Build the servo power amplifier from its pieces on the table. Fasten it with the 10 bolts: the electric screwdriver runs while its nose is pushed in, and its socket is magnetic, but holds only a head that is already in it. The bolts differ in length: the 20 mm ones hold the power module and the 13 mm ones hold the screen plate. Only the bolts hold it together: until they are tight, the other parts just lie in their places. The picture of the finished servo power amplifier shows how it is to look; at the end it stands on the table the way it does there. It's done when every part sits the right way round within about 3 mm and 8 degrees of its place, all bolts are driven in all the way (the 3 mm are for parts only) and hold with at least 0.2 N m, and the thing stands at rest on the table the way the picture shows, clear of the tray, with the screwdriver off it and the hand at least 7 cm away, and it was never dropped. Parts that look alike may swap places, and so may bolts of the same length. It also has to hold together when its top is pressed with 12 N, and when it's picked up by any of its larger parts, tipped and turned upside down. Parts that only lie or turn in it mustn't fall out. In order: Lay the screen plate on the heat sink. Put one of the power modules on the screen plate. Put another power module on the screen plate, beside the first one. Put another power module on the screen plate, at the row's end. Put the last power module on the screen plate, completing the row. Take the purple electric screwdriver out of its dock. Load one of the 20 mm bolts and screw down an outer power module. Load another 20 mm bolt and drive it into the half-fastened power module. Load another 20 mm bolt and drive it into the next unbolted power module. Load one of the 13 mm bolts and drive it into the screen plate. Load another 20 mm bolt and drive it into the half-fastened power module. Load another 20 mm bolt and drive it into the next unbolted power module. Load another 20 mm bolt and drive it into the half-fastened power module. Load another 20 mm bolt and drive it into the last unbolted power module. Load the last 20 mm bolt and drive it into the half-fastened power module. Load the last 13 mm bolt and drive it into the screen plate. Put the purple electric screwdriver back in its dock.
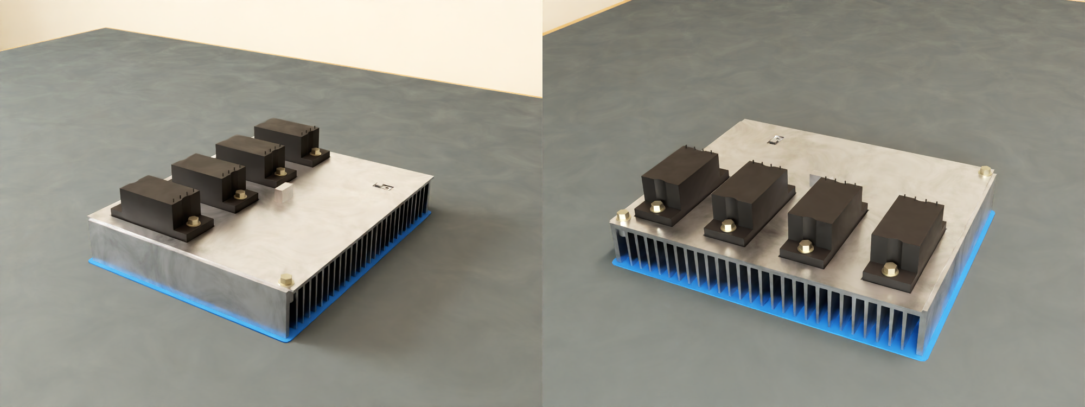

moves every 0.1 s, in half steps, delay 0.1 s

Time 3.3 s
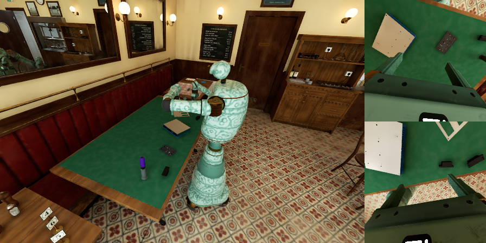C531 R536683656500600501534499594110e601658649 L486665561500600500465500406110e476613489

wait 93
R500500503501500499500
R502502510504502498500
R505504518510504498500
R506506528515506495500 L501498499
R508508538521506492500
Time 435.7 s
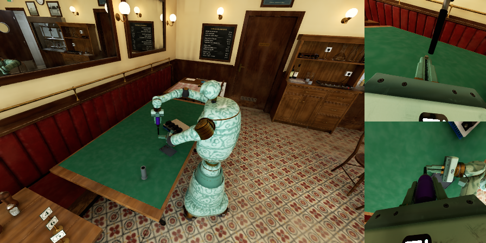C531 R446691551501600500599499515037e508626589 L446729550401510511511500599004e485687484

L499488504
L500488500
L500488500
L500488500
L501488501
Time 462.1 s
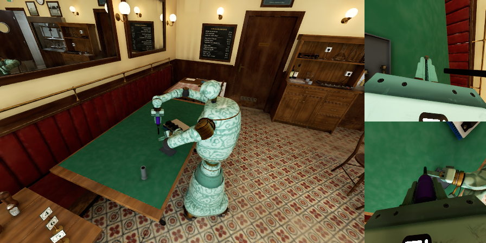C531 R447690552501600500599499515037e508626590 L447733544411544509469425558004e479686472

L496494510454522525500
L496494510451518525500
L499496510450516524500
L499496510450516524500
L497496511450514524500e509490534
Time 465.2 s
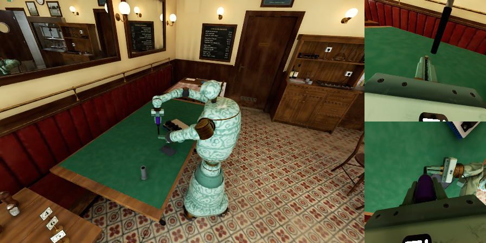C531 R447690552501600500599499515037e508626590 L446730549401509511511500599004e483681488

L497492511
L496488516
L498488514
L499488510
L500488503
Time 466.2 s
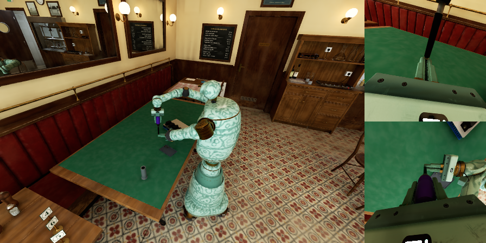C531 R447689552501600500599499515037e508625590 L445726552401511511511500599004e482679489

L503488500
L501488499
hold
R503508500
R503506500
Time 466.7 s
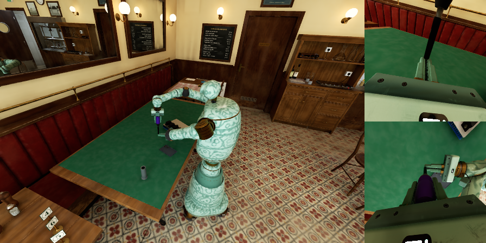C531 R447689552500600500599500515037e508625590 L445725552401511511511500599004e481678489

R503504500 L500496500
hold
hold
hold
hold
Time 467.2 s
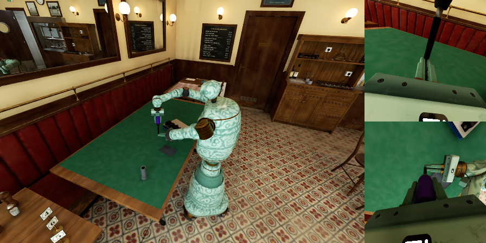C531 R447689552500600500599500516037e508625590 L445725552401510511512500599004e482678489

hold
hold
hold
hold
L501496499501500501516
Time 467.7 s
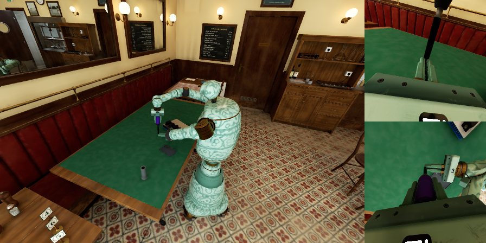C531 R446689552500600500599500516037e508625590 L445725552401510511512500599003e482678489

hold
L500496500
hold
hold
L507502498
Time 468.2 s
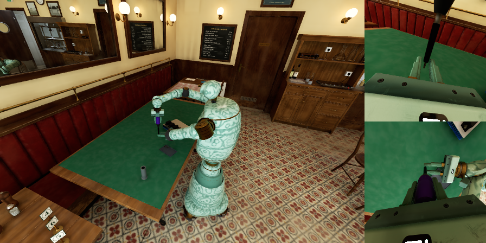C531 R447690552501600500599499515037e508626590 L445724552401510512512500599020e481678489

L513504498
L521504495
L530504495
R505496510 L535506495504500493500
R509494522 L537506493507498484495
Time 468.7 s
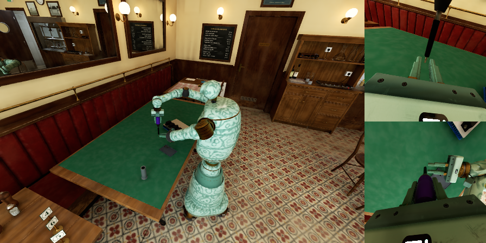C531 R447690552501600500599499515037e508626590 L450726552401511512512499599020e483680489

R517494541 L529506489513496474500
R524494562 L524506487519494466500e482496475
R528494581 L519506485521490457500
R531494595 L522508485524488451500
R533492600 L521508484523484450500
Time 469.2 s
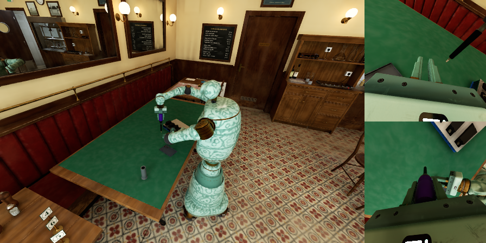C531 R452690569500600500599500516037e514624602 L457728548409540510502481598015e480681482

R533486600 L519508482523482450500
R530484600e548498557 L521510481521480451500e485498466
R527486603 L524510481518478451500
R527488603 L525508482516476451500
R530490600 L526508481514474450500
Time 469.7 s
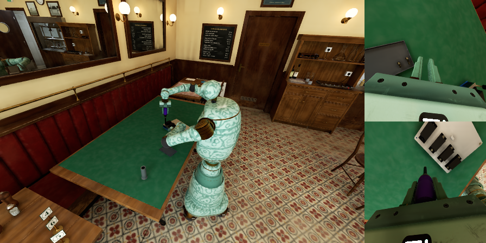C531 R460687597500600500599500516037e527623619 L463731544435576507472467590015e476681473

R530494600 L525508479511472450500
R528496598 L524508481510472452500
R527506594 L524512481507470452500
R525518587 L524512481504470452500
R523528569 L521514487502472458500
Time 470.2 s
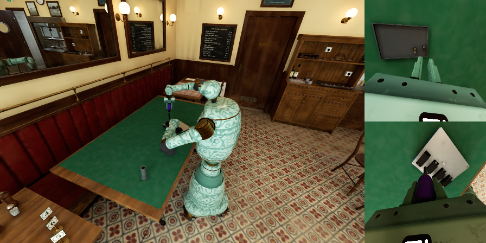C531 R468688623501600500599500515037e539623628 L470734538475597503436481575015e475683466

R518532550 L517520491499476466500
R512530531 L511522494499484475500
R506526514 L505522494500490483500
R503520503 L504520496
R501512499 L503514497
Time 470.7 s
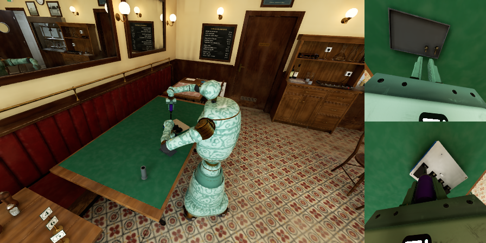C531 R471697634501600500599499515037e542628631 L473739536500600501422500563015e476685464

R503504497
hold
hold
hold
hold
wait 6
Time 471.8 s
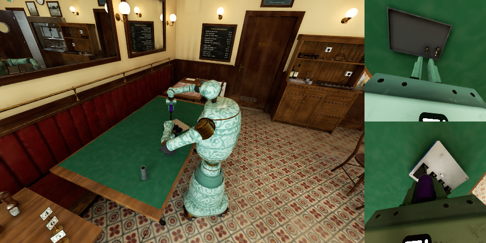C531 R471698634501600500599499515037e542629632 L473741536500600501422500563015e476685464

hold
hold
hold
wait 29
R501498499 L500500500
R501500499 L497500500
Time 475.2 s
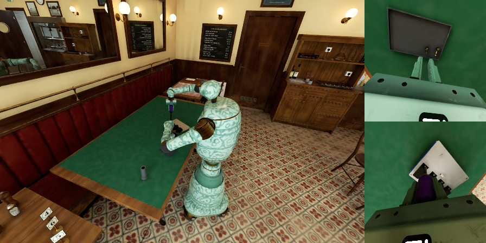C531 R471698634501600500599499515037e542629632 L473741536500600501422500563015e476685464

R500500500 L496498502500498500500
R500500500 L493498502
R500502500 L490500502
R501502499 L490500502
R501502499 L492500500500500500503
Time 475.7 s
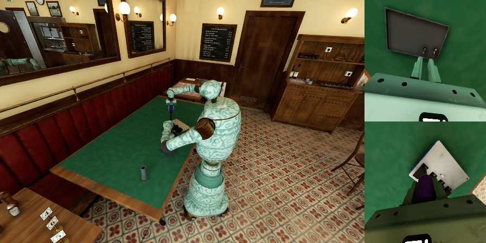C531 R471699634501600500599499515037e542630632 L471741537500600501422500562015e476685464

R501504499 L492500500
R501506499 L490500502
R501504499 L490500502
R501504499 L490500502500500500503
R501506499 L489500500500498500503
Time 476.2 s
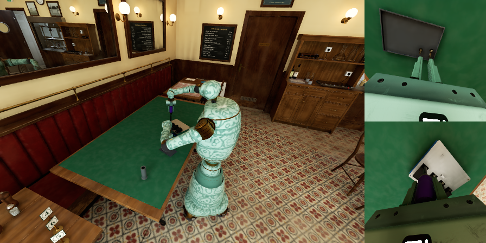C531 R471701634501600500599499515037e542631632 L469741537500600500422500562015e476685465

R500506500 L490498502501498501494
R500506500 L490498502
R501504499 L493498502500500500500
R501508499 L496502502
R501510499 L497504503
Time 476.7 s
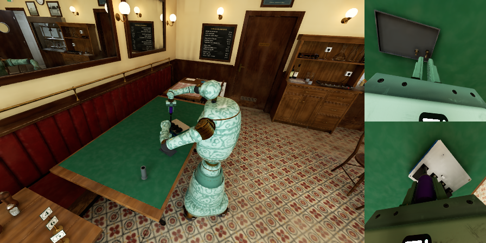C531 R471703633501600500599499515037e542632631 L466741538500600501421500561012e476684466

R500510500 L499506501
R501510501 L500508500
R503510500 L500508500
R501510501 L500508500
L500508500
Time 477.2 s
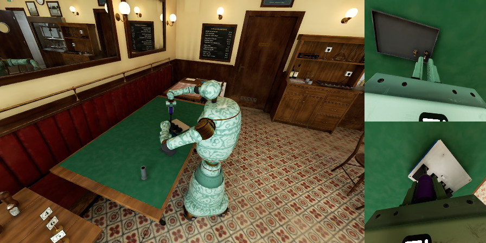C531 R471704633501600500599499515037e541632631 L466743538500600501421500561012e477685467

L500508500
R501508501 L500506500
L500506500
R501510501 L501506501
L501506501
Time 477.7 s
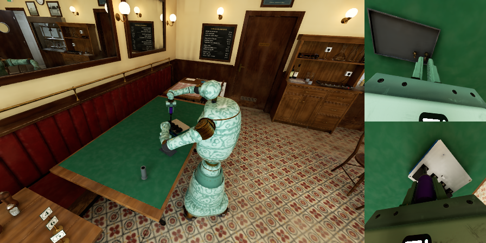C531 R471704633501600500599499515037e541633631 L465745538500600501421500561012e477686467

L500508500
L497508500
L499508501
R501510499 L500506500
L500504500
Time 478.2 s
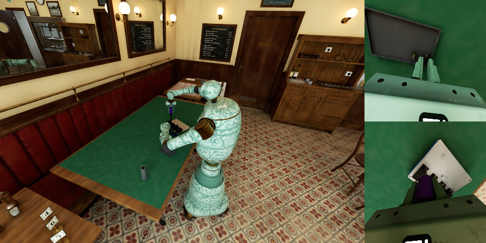C531 R471705633501600500599499515037e541633631 L465748538500600501421500561012e478686467

R501508501 L500502500500500500496
L503500497
L505500494
R503508500 L507500496
L506500497
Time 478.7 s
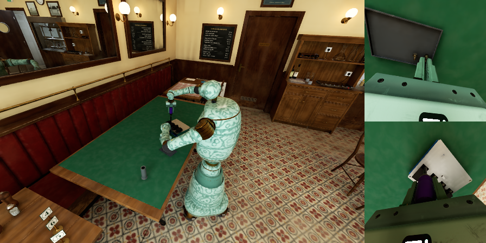C531 R471705633501600500599499515037e541633631 L466748537500600501421500561006e478687466

hold
L501500499500500500506
R501510499
L501500501
hold
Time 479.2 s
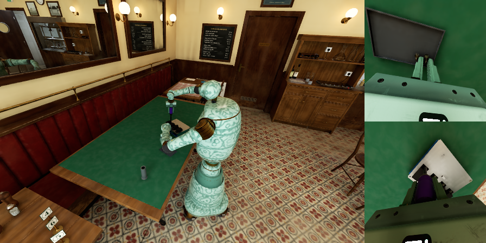C531 R471705633501600500599499515037e541633631 L467748537500600501421500561012e478687466

L500502500
L500504500
L500506500500500500497
L500504500
hold
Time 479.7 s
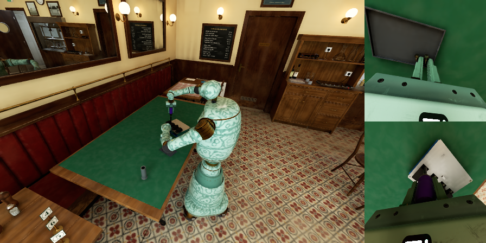C531 R471705633501600501599499515037e541633631 L467749537500600501421500561008e479687466

R503508500
hold
L497500497
L497500494
R501510499
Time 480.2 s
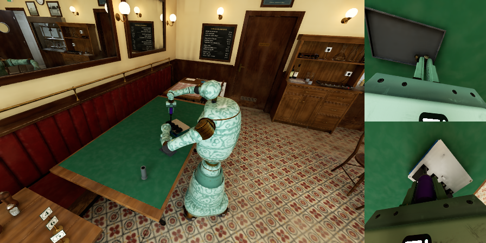C531 R471706633500600500599500516037e541633631 L467749537500600501421500561007e479688466

R501508499
R500506500 L499500499
L499500499500500500492
hold
hold
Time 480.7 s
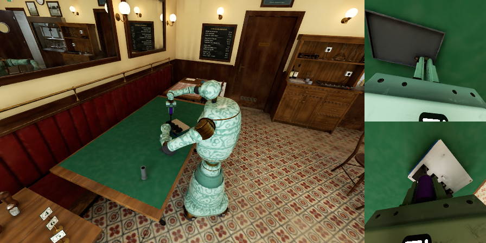C531 R471706633501600500599499515037e541633631 L466749536500600501421500561003e478688465

hold
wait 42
R501506501 L500498500
R501500501 L499492501
R501494501 L499486501
R503482500 L499476501500502503500
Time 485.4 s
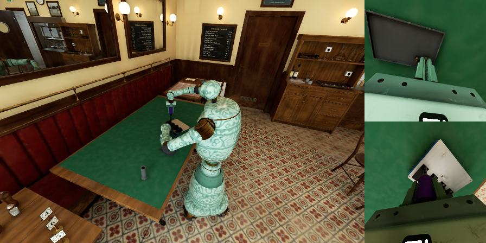C531 R471705633501600500599499515037e541633631 L466749536500600501421500561004e478687465

R501468496 L499470501500506508500
R497450483 L496466502500512517500
R491446466 L492468503501516525500
R483446445 L485476508498522534500
R481450433 L479484511497528541500
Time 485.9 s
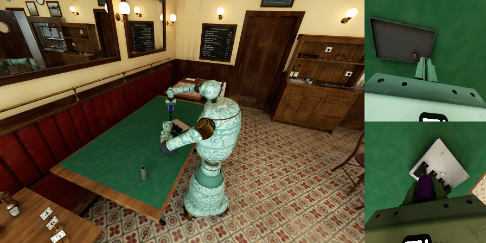C531 R470696630501600501599499515037e541628631 L465741537488599502427490568004e476685464

R479462420 L476486513496532545500
R476476412 L474486513493530548500
R475484407 L474488513492528550500
R473488406 L476490513489528550500
R475494407 L478490515486526550500
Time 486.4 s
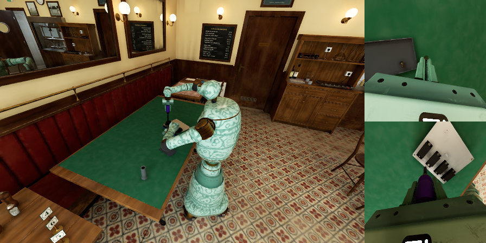C531 R464688608501600501599499515037e534623625 L458737541448586505458469585004e476684467

R476498409 L476488516484524549500
R478500410 L478486515482522549500
R478500410 L479488513479520549500
R478502407 L479490513477518550500
R478502407 L481490515477514550500
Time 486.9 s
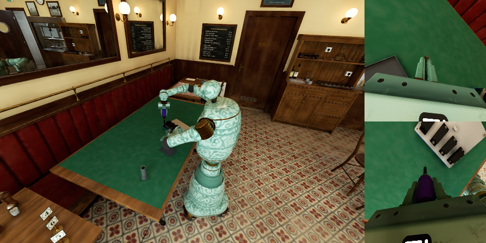C531 R457688583501600500599499515037e522623613 L451734545417555509493474596004e478684474

R476502406 L482490516477512547500
R475500410 L486490515477510545500
R478502419 L490490510483506536500
R481504433 L493488507487504526500
R484504452 L496490504491502516500e505496515
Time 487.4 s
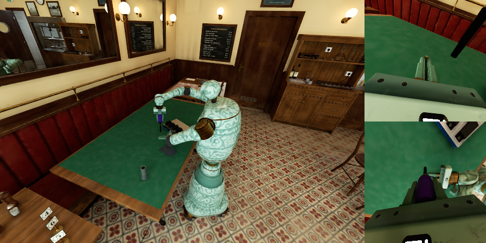C531 R450689559501600500599499515037e511625596 L446731549402517511510495599004e484686483

R489500471 L499492501496502507500
R497498486
R501496496
hold
hold
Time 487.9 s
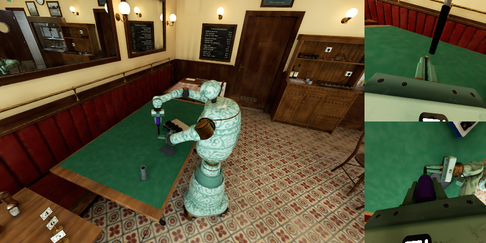C531 R447690551501600500599499515037e508626590 L445730550401510512512500599004e484685485

hold
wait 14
L501498501
L502490507
L505482513
L505482510
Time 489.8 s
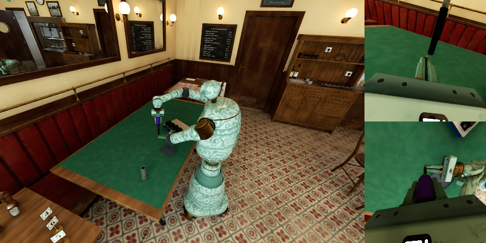C531 R447690551501600500599499515037e508626590 L446729551401511512512500599004e484685485

L503488503
L500490500
L500488500500500503500
L500488500
L500486500
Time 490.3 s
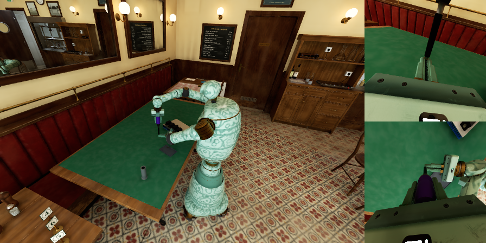C531 R447690551501600500599499515037e508626590 L446726552401511512512500599004e484684485

L501486501
L501486501
hold
hold
hold
